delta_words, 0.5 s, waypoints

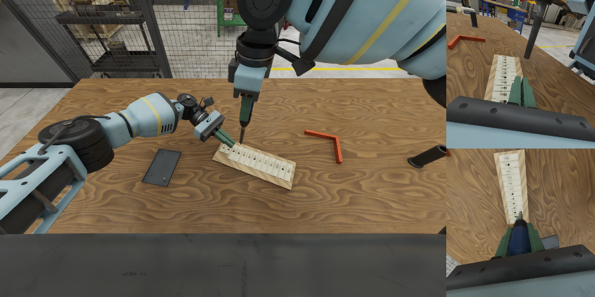R 57 249 288, 0 100 1, -29 1 -96, 28. L 27 412 312, 77 29 -56, -59 0 -81, 3. Base. Head 0 55. Camera 1266, 0 82 57, 100 0 0

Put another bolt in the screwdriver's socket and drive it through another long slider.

R right 33 down 72 away 17 tipaway 0 close 28 L right 4 down 48 near 2 tipaway 13 tipleft 18 close 3 B500500500
